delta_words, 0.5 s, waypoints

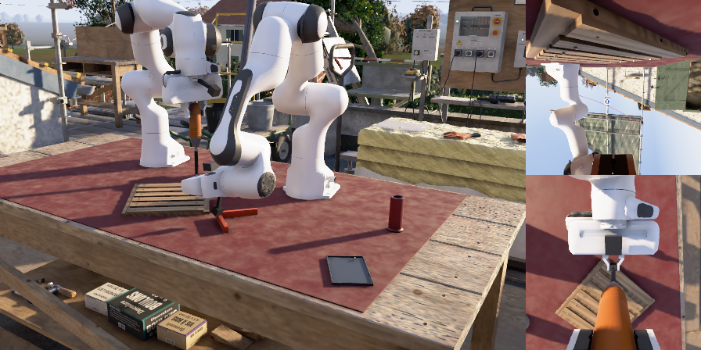R -197 258 1536, 6 100 -5, -68 0 -73, 34. L -189 458 1527, -72 15 67, -68 0 -73, 2. Camera 1341, 0 28 96, 100 -1 0

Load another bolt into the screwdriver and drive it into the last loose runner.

R down 9 tipaway 0 close 9 L up 1 tipaway 0 close 2
